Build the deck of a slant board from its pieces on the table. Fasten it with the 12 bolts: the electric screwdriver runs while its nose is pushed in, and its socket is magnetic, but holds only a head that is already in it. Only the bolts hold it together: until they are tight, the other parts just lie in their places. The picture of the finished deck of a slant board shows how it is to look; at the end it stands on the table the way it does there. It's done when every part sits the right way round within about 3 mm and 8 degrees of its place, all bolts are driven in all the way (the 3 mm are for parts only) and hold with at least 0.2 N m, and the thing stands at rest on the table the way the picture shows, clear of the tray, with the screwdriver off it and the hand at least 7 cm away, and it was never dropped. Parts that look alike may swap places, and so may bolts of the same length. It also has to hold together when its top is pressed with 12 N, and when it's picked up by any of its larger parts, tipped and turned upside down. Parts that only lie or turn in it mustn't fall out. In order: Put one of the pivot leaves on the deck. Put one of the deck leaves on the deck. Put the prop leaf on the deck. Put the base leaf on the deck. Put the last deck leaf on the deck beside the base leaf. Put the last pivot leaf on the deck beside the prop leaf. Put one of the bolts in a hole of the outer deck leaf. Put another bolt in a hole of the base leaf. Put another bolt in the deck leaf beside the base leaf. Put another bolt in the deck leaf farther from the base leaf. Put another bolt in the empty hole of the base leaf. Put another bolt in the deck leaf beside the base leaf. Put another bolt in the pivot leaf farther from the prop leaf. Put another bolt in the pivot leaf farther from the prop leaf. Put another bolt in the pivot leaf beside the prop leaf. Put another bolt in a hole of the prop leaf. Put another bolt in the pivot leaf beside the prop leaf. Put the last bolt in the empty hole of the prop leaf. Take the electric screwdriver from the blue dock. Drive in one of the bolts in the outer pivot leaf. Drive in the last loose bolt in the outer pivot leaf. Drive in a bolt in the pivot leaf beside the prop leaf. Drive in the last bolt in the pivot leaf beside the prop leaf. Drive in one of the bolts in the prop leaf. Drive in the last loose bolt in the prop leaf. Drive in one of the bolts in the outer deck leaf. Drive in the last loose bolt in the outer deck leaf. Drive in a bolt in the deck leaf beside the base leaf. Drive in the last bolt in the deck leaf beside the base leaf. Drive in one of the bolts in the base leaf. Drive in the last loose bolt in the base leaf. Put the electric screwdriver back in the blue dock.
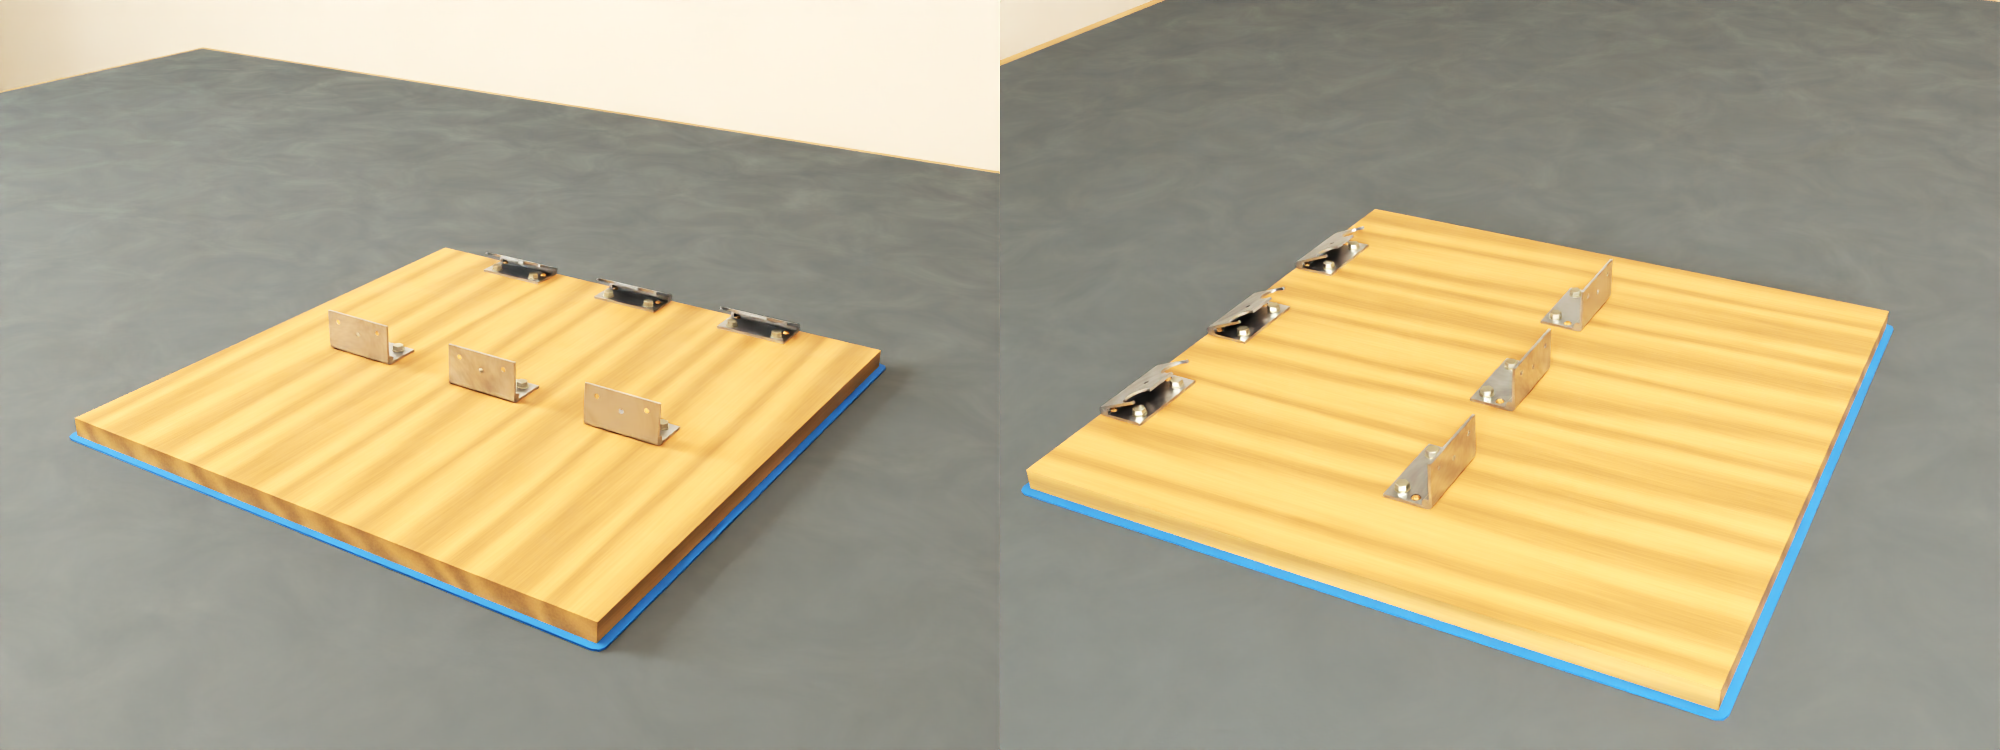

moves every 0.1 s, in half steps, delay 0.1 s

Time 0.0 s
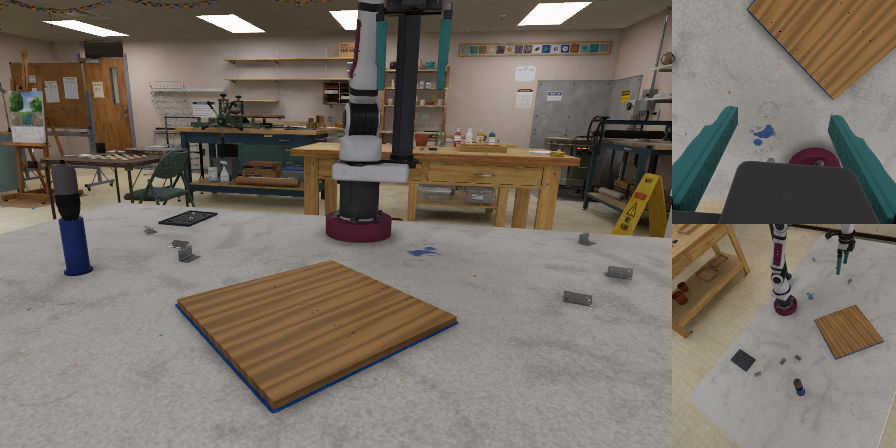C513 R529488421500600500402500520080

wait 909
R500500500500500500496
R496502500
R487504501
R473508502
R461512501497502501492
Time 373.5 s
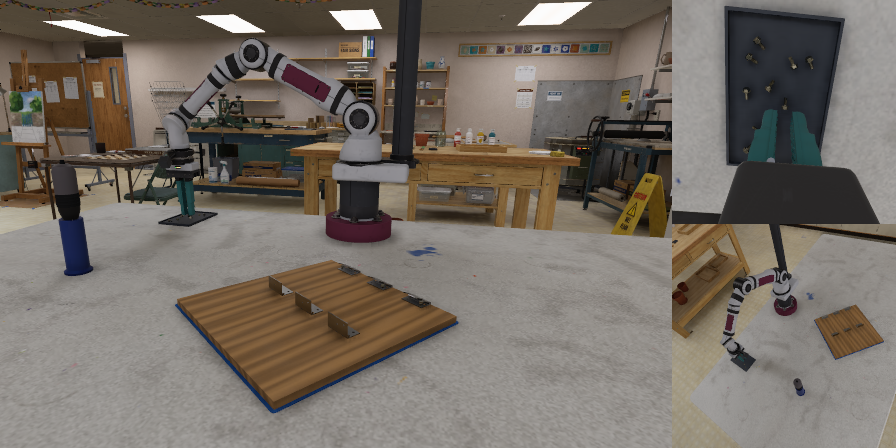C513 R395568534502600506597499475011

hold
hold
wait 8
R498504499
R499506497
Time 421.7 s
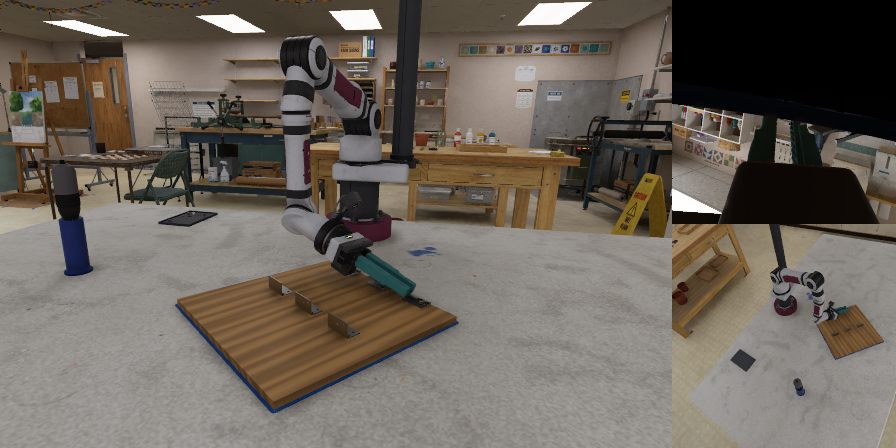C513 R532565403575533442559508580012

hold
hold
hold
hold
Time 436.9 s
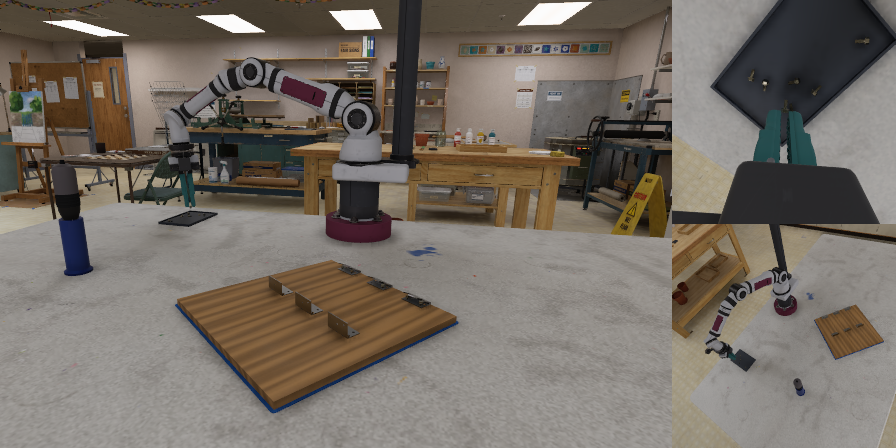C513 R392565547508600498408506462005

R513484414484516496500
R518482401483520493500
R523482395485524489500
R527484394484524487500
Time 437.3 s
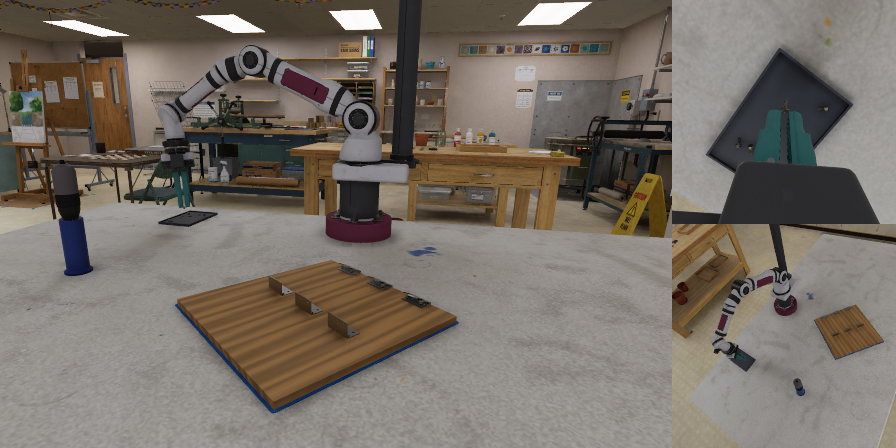C513 R396560525511598486403507476005

R533484397482524486500
R537482396483526484500
R543484399484528482500
R547484400483528478500
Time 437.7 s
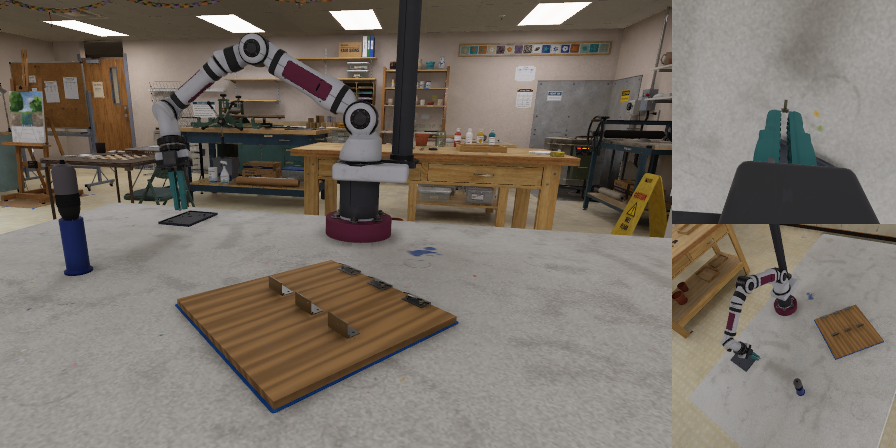C513 R404557502517595473401516494005

R552484403484528476500
R556486404488528473500
R559488408488530471500
R563488412490532467500
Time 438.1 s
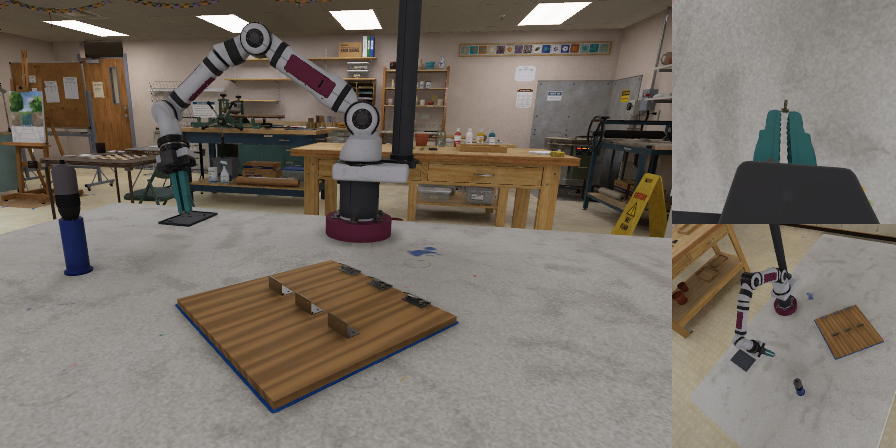C513 R415554481527587460407534513005

R569488414491532464500
R573490416492532462500
R576492417494534458500
R578492423497534455500
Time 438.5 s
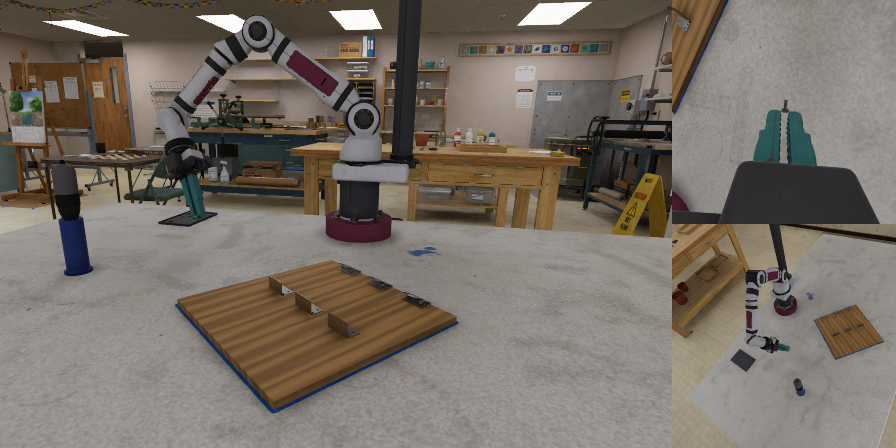C513 R431552462538576448426559532005

R581492426501534452500
R582494429502534449500
R585498432506532446500
R588498435508530445500
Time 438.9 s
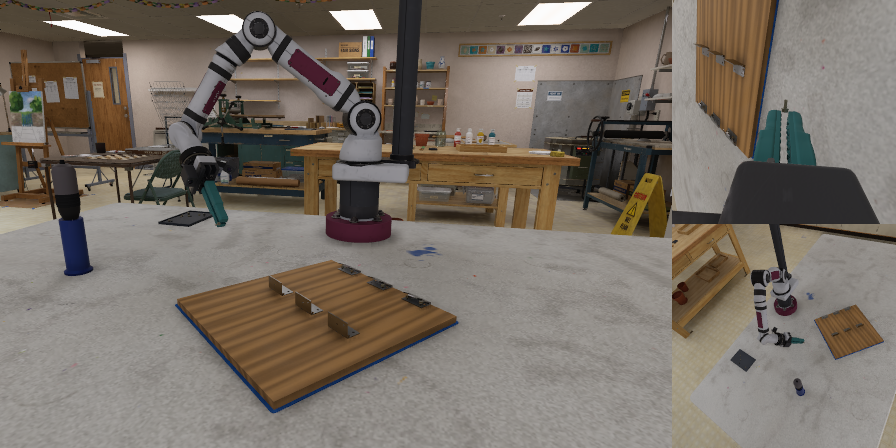C513 R449551446549561438462579548005

R590500441513530443500
R590504447516528442500
R591504450520526443500
R590504451522524444500
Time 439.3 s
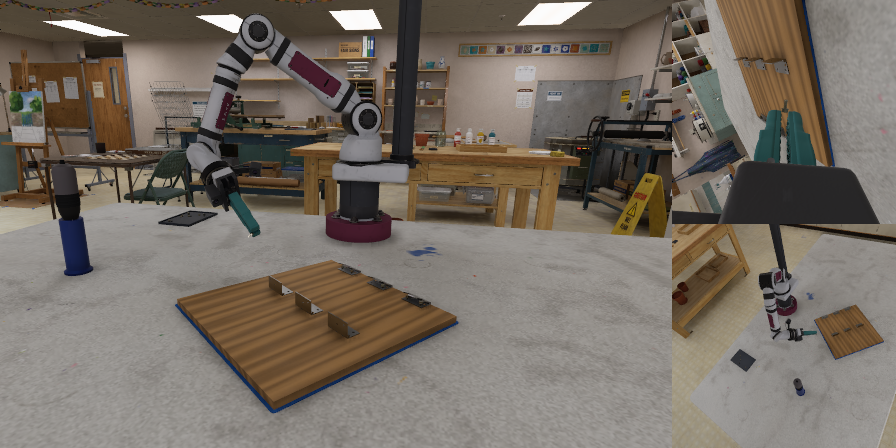C513 R469551434559546434508578562005

R590506456525522446500
R593510461530520445500
R595512466532518446500
R598516470535516448500
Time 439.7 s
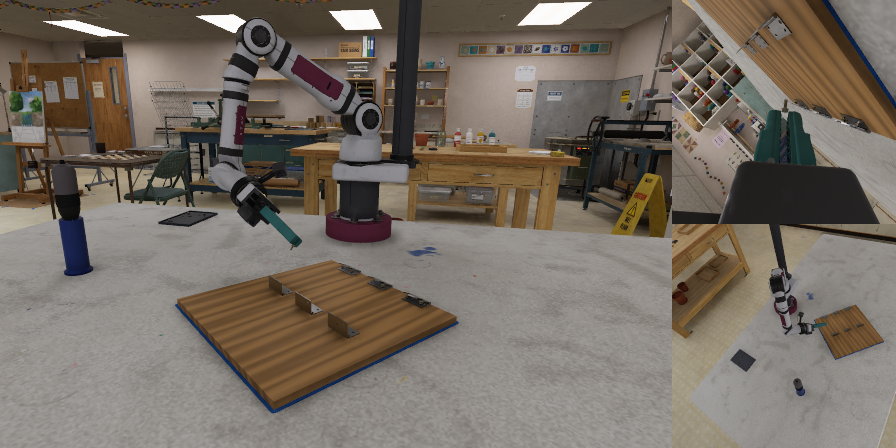C513 R489553425565535433546553572005

R596516473537514453500
R594516479536510457500
R584516486533508462500
R569514490530506471500
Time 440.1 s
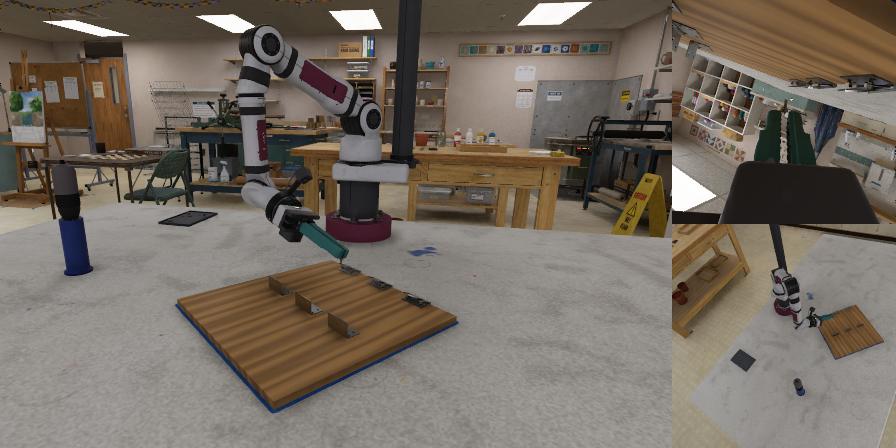C513 R509557420571531436563514576005

R553516494522504479500
R538516497515502485500
R520518498509502493500
R509518499503500497500
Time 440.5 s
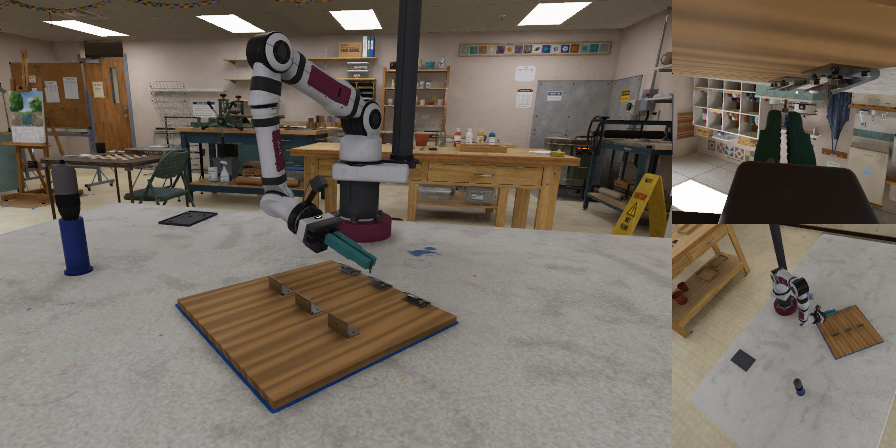C513 R518560418573530438565498576005

R502514501
R500510500
R498508499
hold
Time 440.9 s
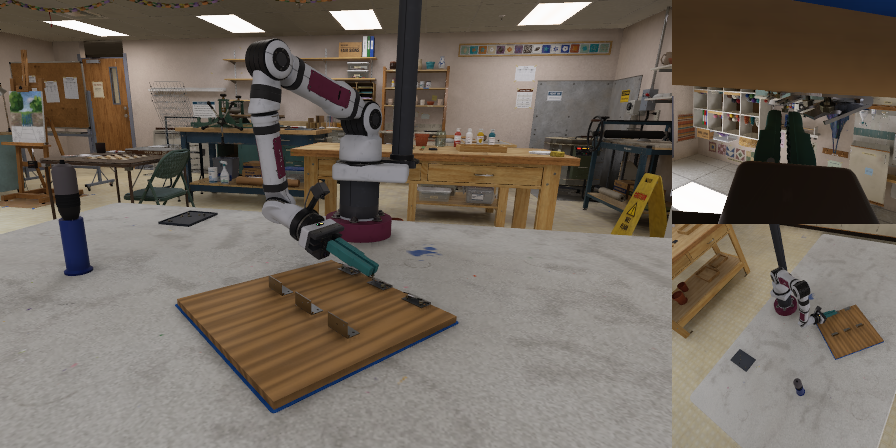C513 R518563418573530439565497576005

R500500500
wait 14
R500502500498500504500
R499502502495500507500
R499502502495500507500
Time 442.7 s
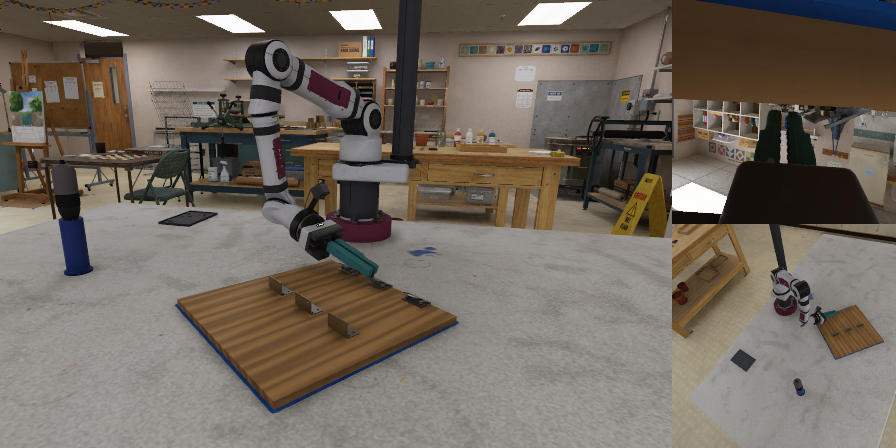C513 R518563418573530438565499576005

R500504500
hold
hold
hold
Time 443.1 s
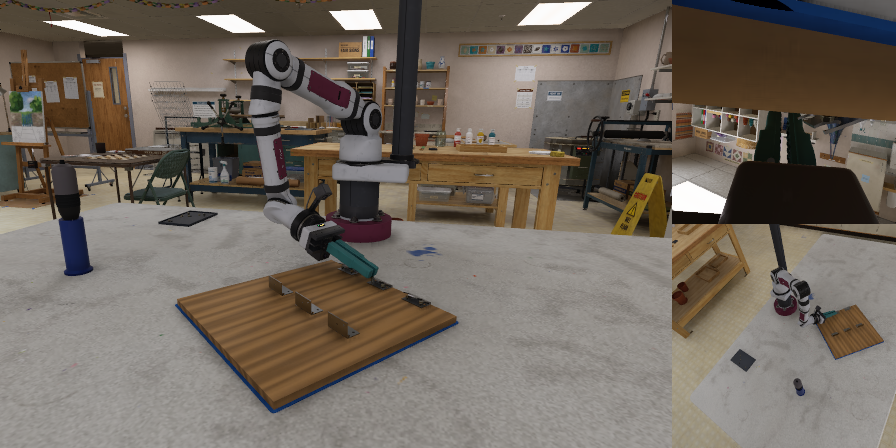C513 R518564419572531438565501576005

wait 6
R500502500
R500504500
R500506500
hold
R500502500
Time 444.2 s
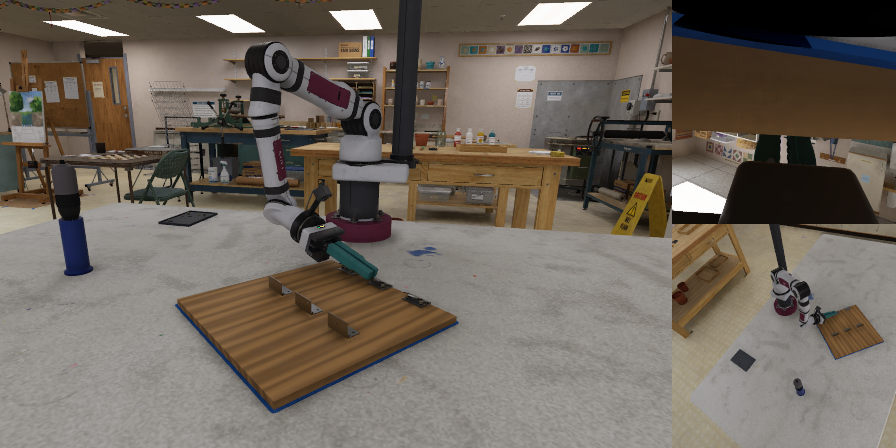C513 R518565419572531438565501576005

hold
hold
hold
hold
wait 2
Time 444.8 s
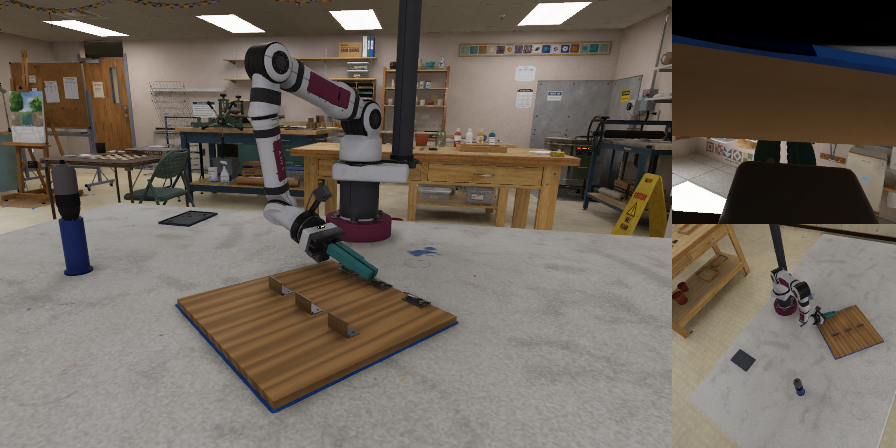C513 R518565419572531438565501576005

hold
R500500500500500500514
R500500500500500500506
hold
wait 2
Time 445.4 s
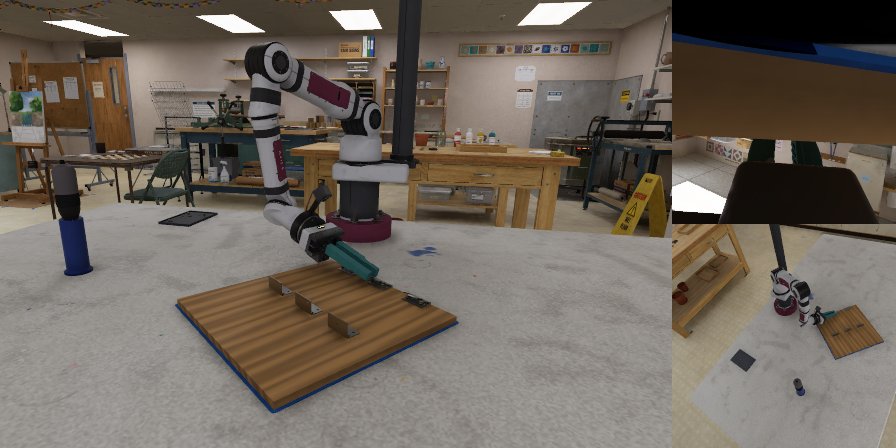C513 R518565419572531438565501576011

hold
hold
hold
hold
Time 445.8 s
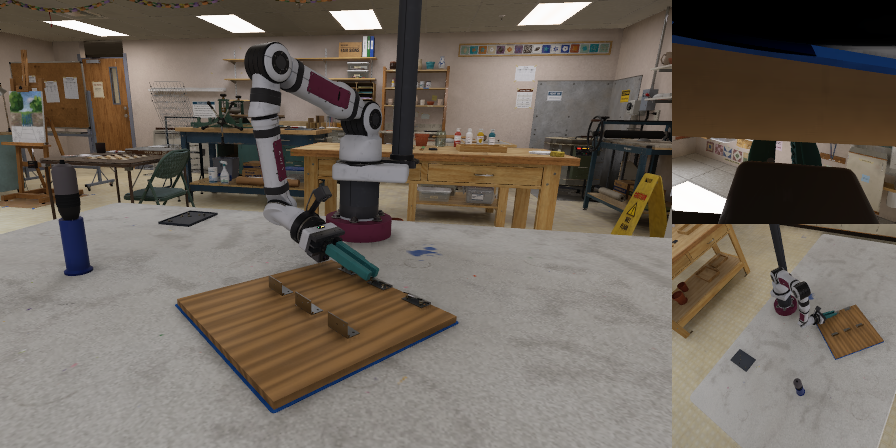C513 R518565419572531438565501576011

hold
hold
hold
hold
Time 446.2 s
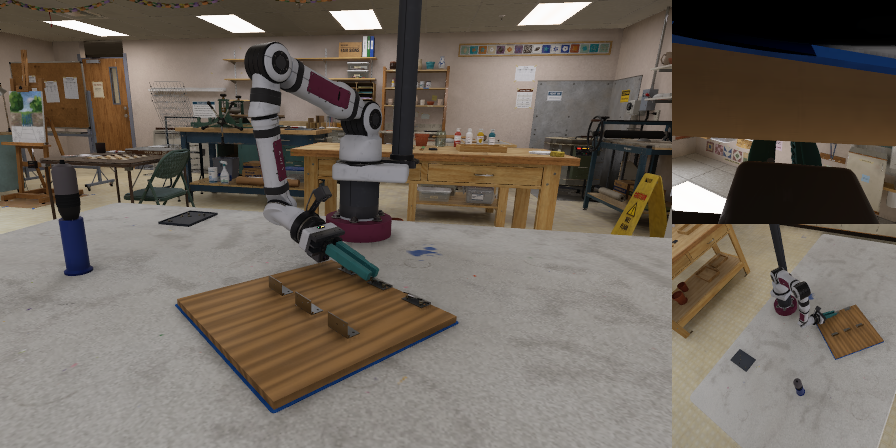C513 R518565419572531438565501576011

hold
hold
hold
hold
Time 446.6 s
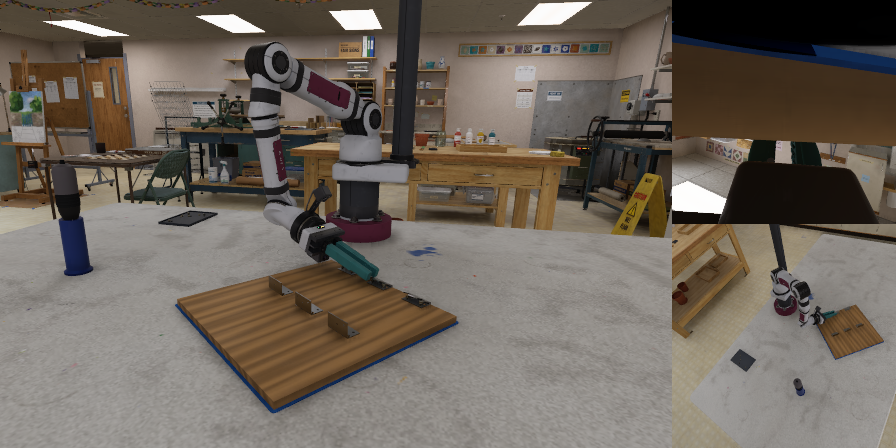C513 R518565419572531438565501576011

hold
hold
hold
hold
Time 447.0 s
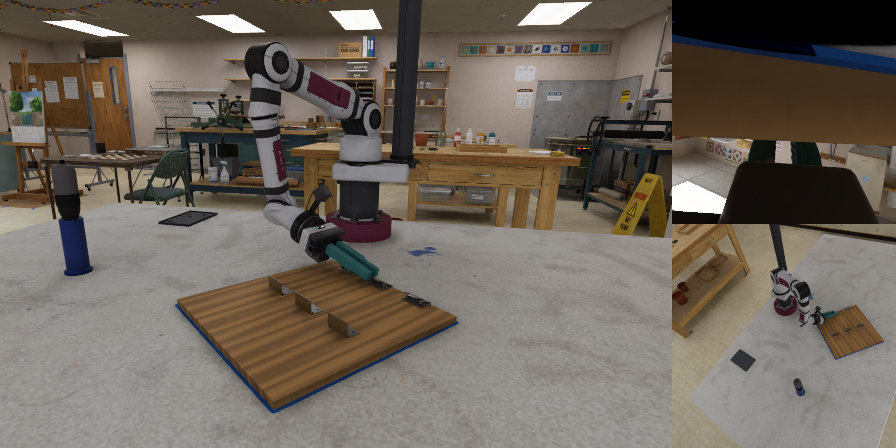C513 R518565419572531438565501576011

hold
hold
hold
hold
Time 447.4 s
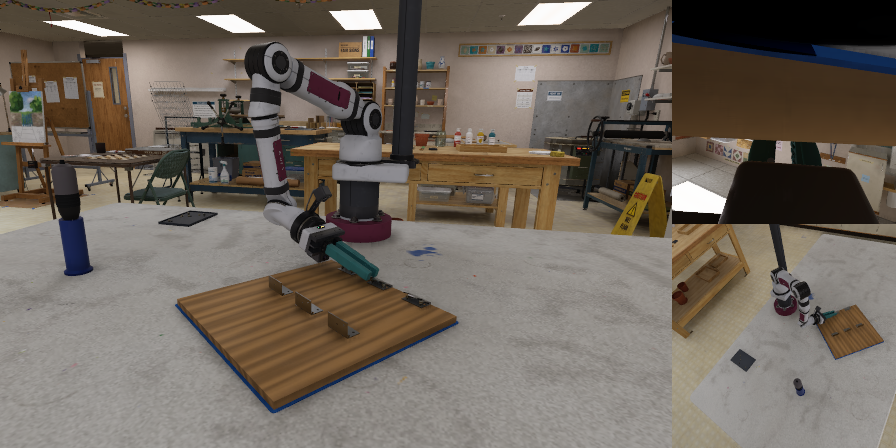C513 R518565419572531438565501576011

hold
hold
hold
hold
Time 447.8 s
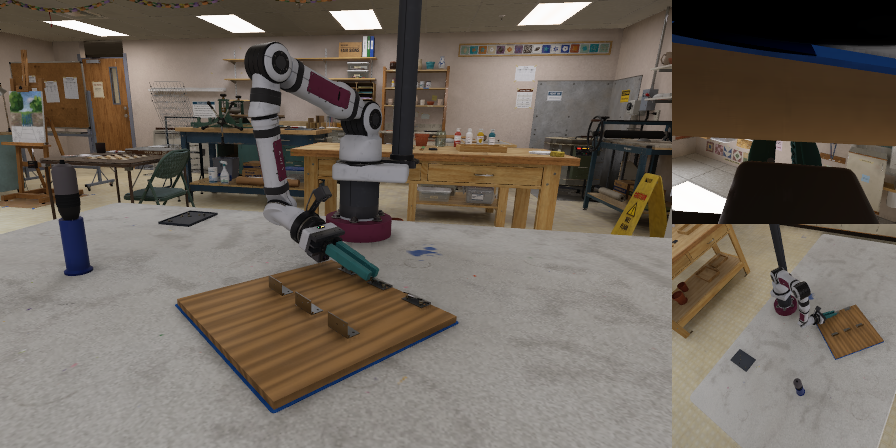C513 R518565419572531438565501576011

hold
hold
hold
hold
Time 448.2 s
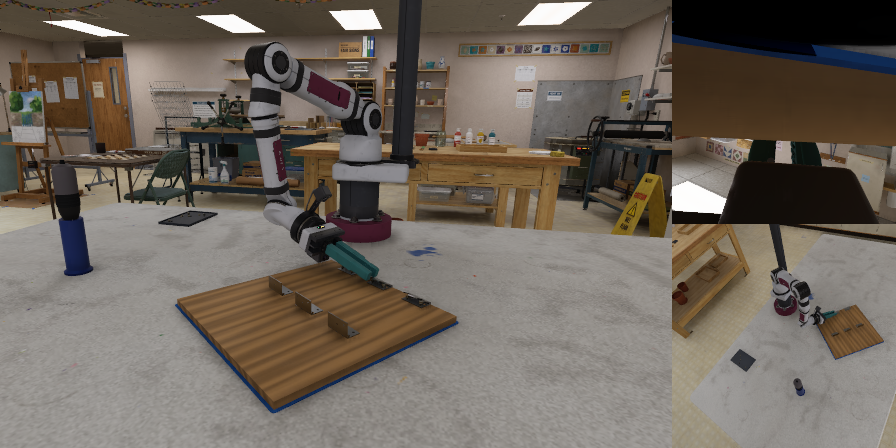C513 R518565419572531438565501576011

hold
hold
hold
hold
hold
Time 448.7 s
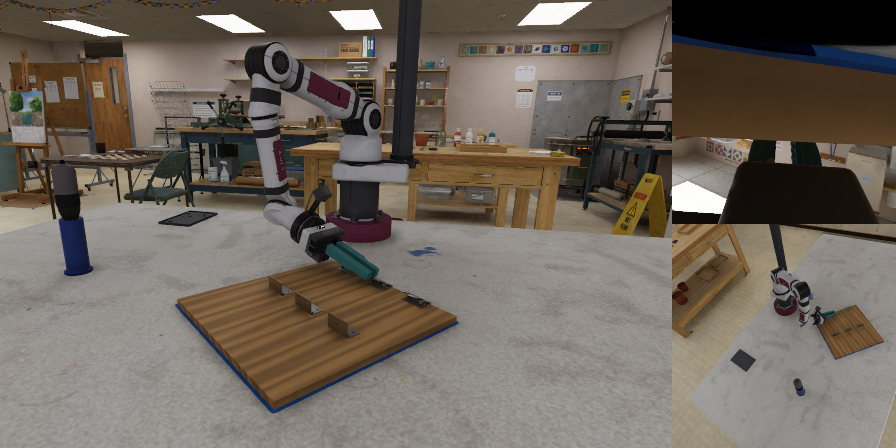C513 R518565419572531438565501576011

hold
hold
hold
hold
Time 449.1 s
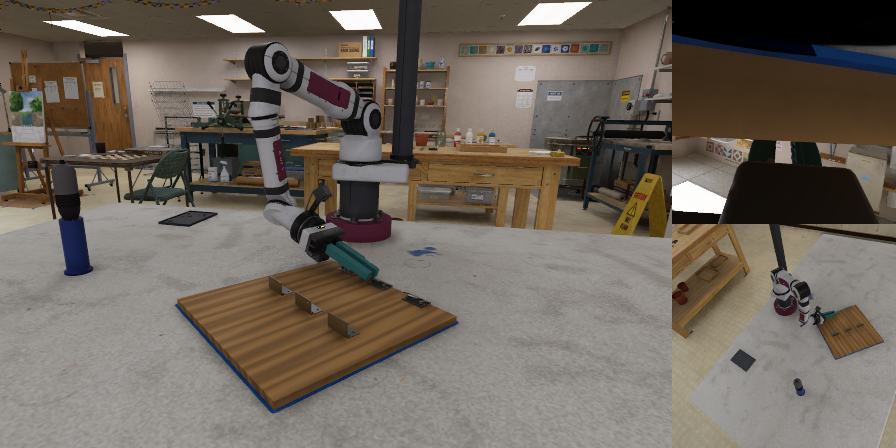C513 R518565419572531438565501576011

hold
hold
hold
hold
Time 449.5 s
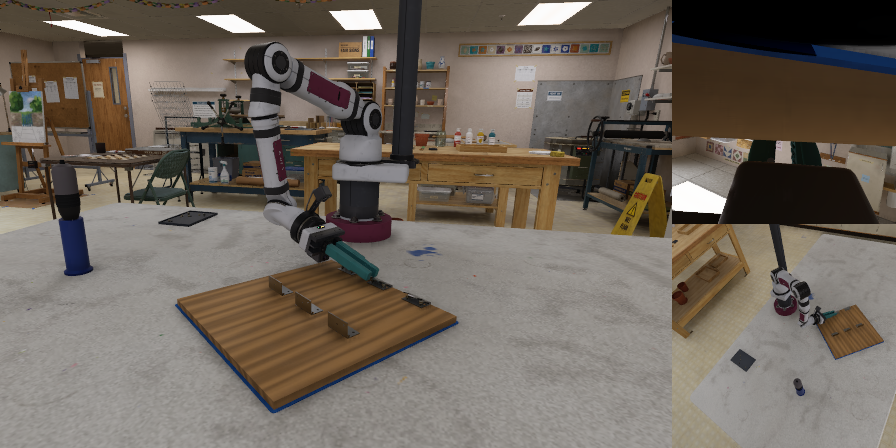C513 R518565419572531438565501576011

hold
hold
hold
hold
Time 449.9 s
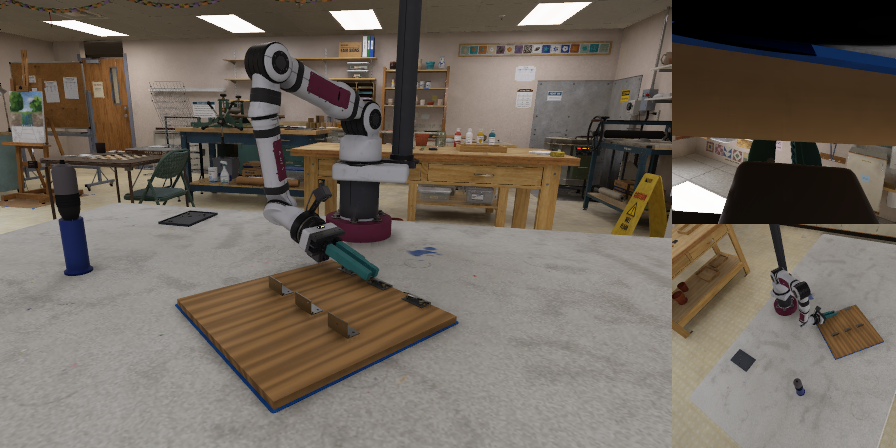C513 R518565419572531438565501576011

hold
hold
hold
hold
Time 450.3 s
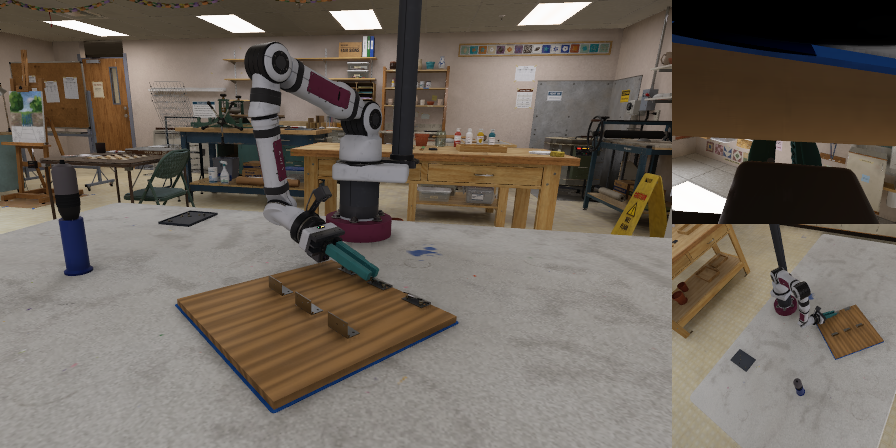C513 R518565419572531438565501576011

hold
hold
hold
hold
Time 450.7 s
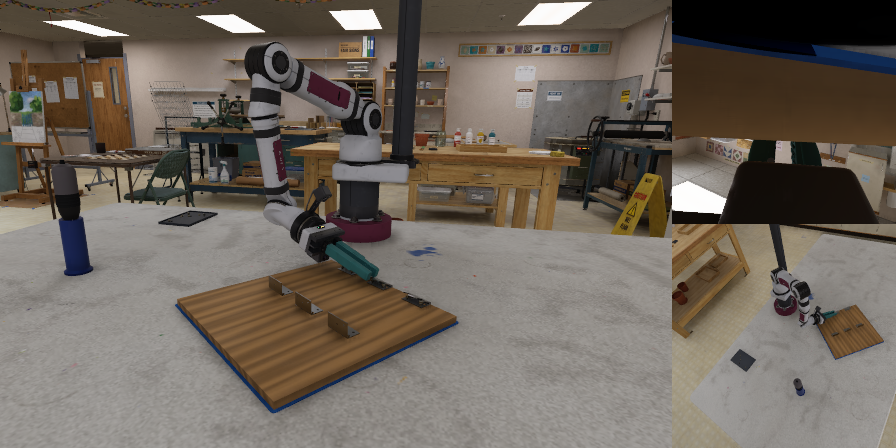C513 R518565419572531438565501576011

hold
hold
hold
hold
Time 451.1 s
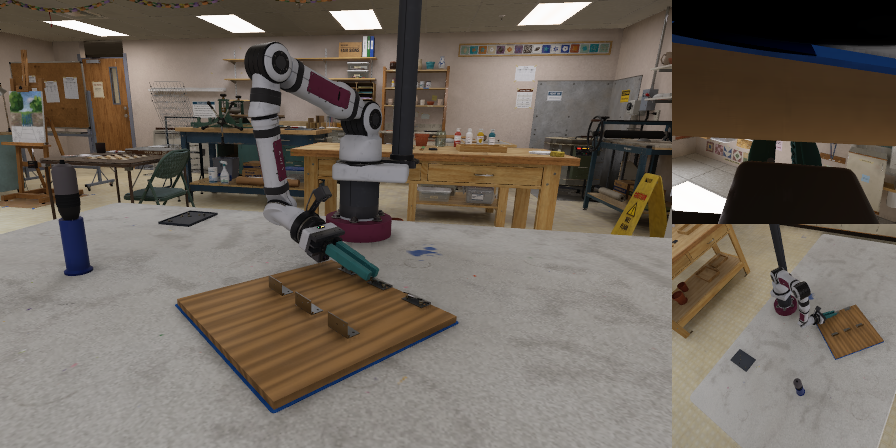C513 R518565419572531438565501576011

hold
R500498500
R500492500
R500484500
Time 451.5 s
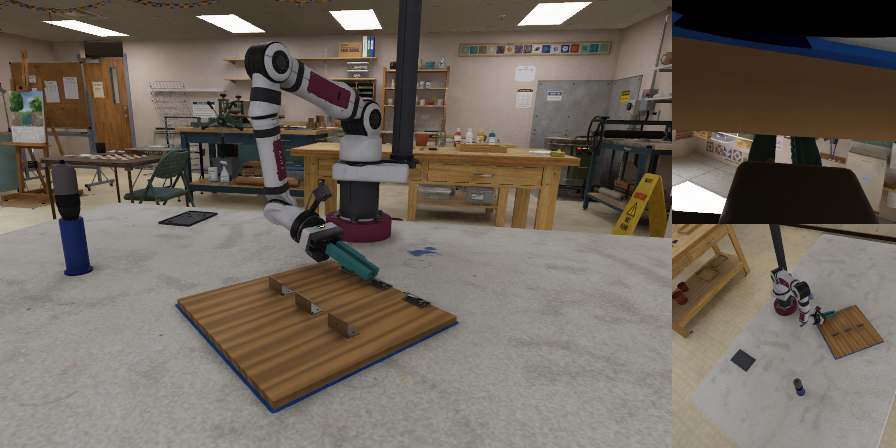C513 R518564419572531438565501576011

R496476500497500501500
R488474502494500504500
R473478502489498511500
R457482504481496518500
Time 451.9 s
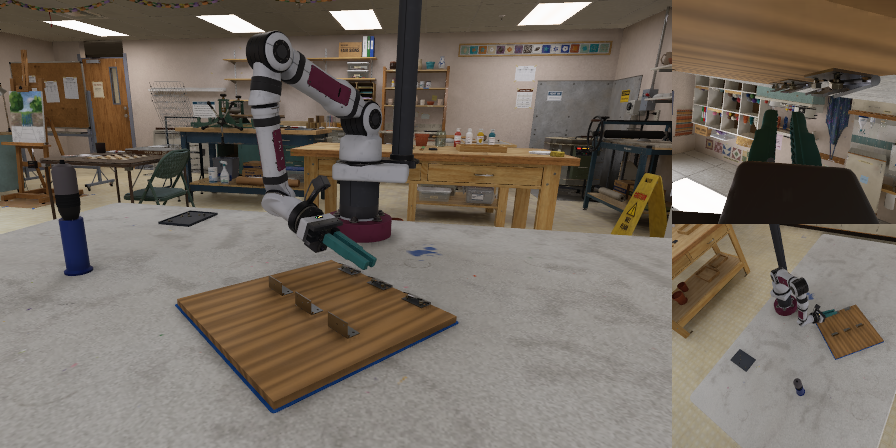C513 R515559419571531437565507576011

R441484505474494526500
R427482508468492534500
R413482515465490542500
R406484521463488547500
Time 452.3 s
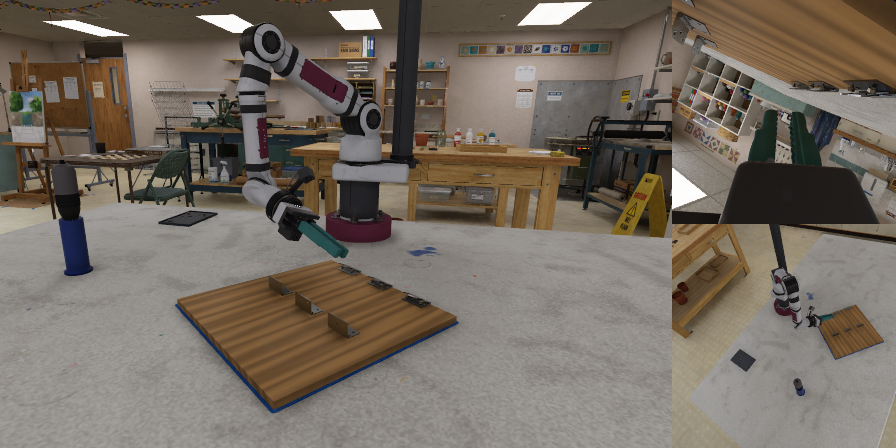C513 R499555421566534433554540574011

R406486527465486552500
R408486533468484554500
R411488536470480555500
R412490539472478556500
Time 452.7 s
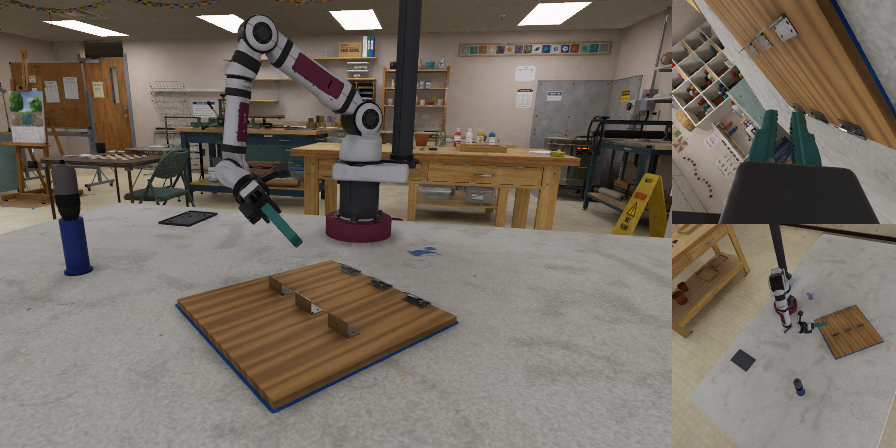C513 R479552429559542431522573564011

R413492541476478557500
R412494543479476559500
R415496547482474558500
R416498549485472557500
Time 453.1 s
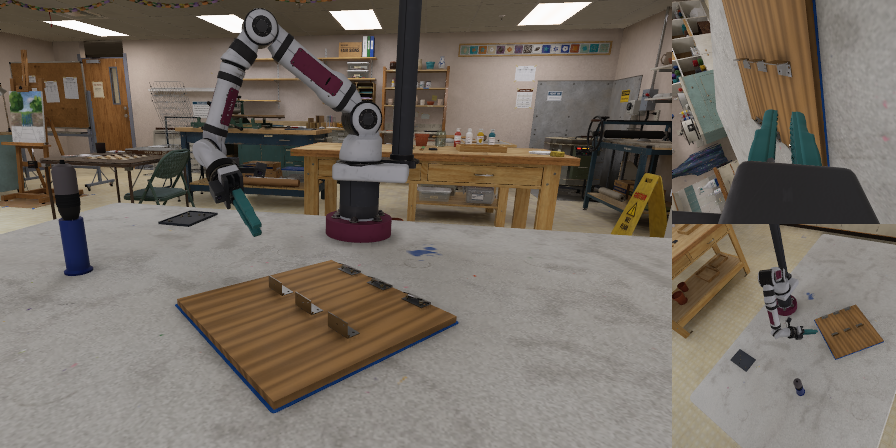C513 R460550439551555433477583551011

R415498553488470558500
R413500557491468557500
R413502563494466556500
R414504570496466555500
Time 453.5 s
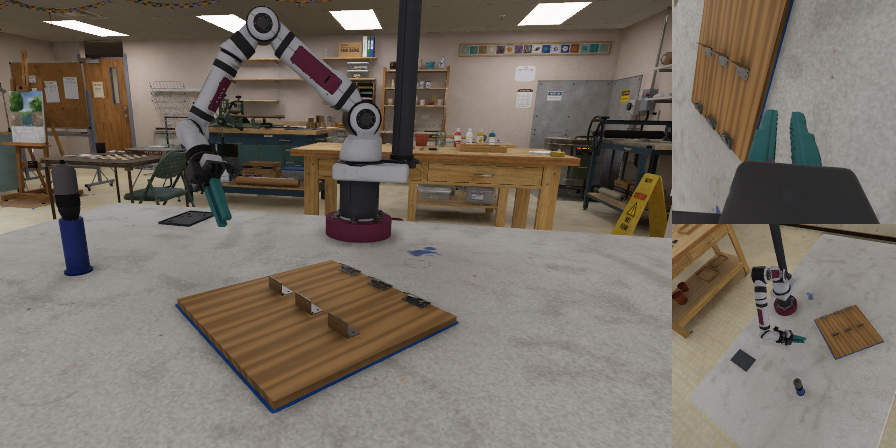C513 R441550452540569439434567534011

R417506573500466552500
R419510579503466549500
R423512580506466546500
R426512582508466543500
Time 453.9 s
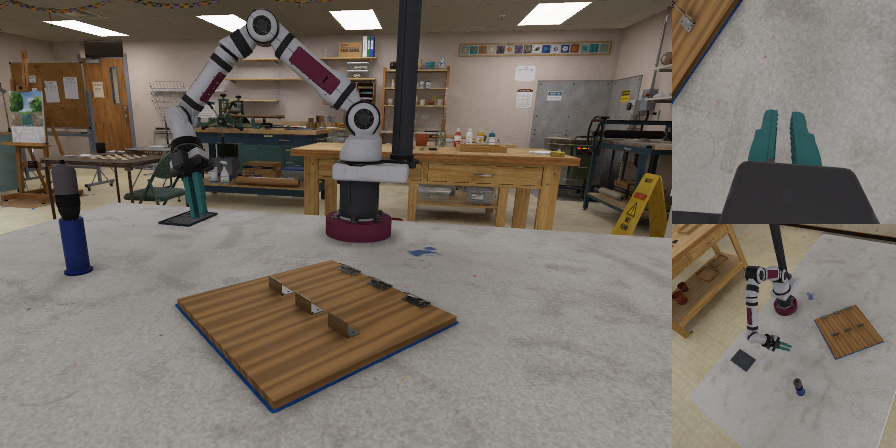C513 R426551467528580447411542516011

R429512585510466539500
R432512588513468536500
R435512592515470532500
R440514594515470530500
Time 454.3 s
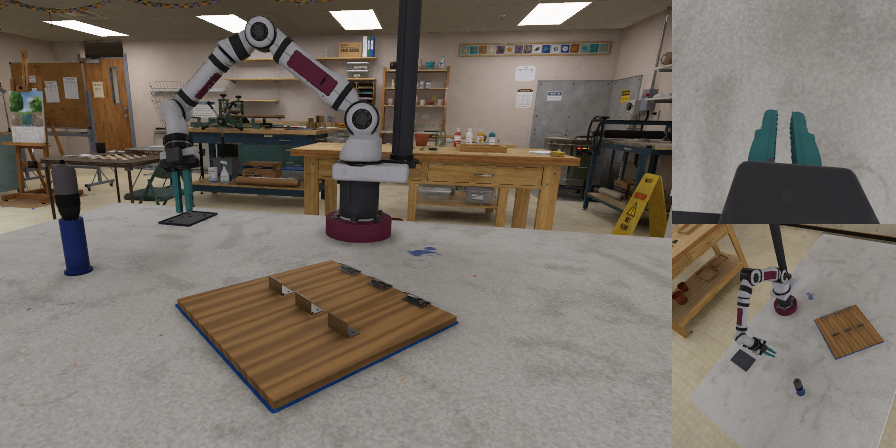C513 R409554489515591460401512492011

R446514597516470529500
R450516598516470524500
R453516600517472520500
R457518601520474519500
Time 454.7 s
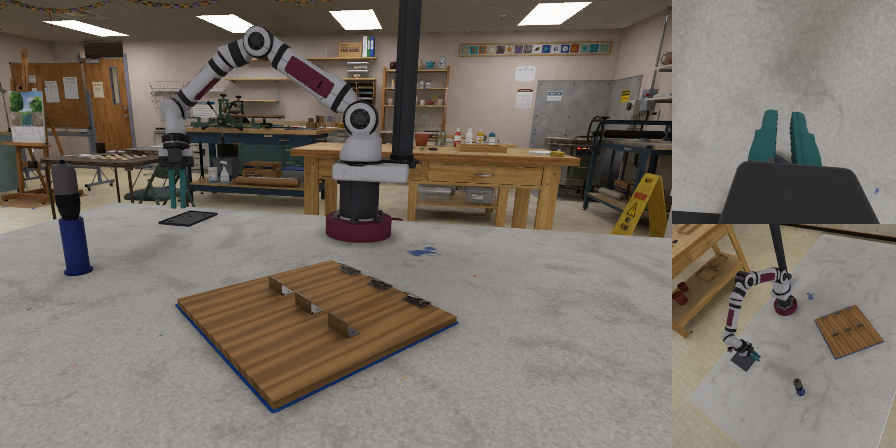C513 R398557510505596473405497470011

R463518604520474519500
R467518603519474517500
R474518602519476512500
R481516596518478510500
